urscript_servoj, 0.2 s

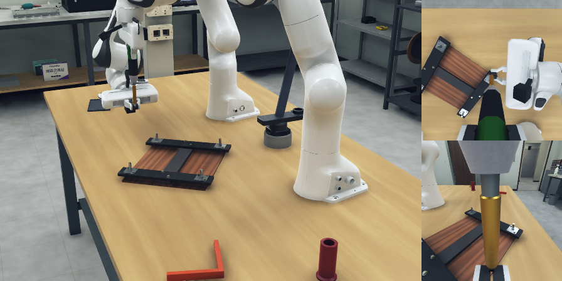R joints -13 18 15 142 85 75 21, 478 -163 159, 0 98 -19, 100 1 0, 3. L joints 30 20 25 91 -11 69 57, 477 -153 348, 3 0 -100, 0 -100 0, 30. Camera 908 1616 789, -34 -86 -39, -93 38 -1
servoj([-0.2331, 0.3199, 0.2594, 2.4712, 1.4840, 1.3149, 0.3725]) # right
rq_move(246) # right
servoj([0.5212, 0.3563, 0.4394, 1.5902, -0.1837, 1.2107, 0.9974]) # left
rq_move(161) # left

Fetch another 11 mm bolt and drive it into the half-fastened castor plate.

servoj([-0.2212, 0.2935, 0.2598, 2.4771, 1.4775, 1.2768, 0.3958]) # right
rq_move(254) # right
servoj([0.5202, 0.3597, 0.4391, 1.5945, -0.1813, 1.2073, 0.9971]) # left
rq_move(254) # left
